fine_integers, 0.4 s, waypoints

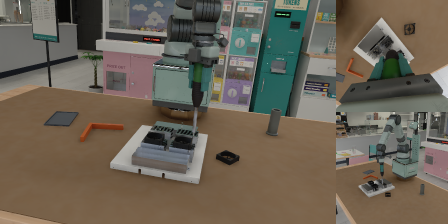R 376 93 232, 0 1 -100, 53 85 1, 37. Camera 1210 152 428, -93 -17 -33, -20 98 7
37607,9349,23189,-8567,-30197,-113,3679

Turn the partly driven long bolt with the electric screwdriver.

37615,9350,23239,70,-31389,-96,25
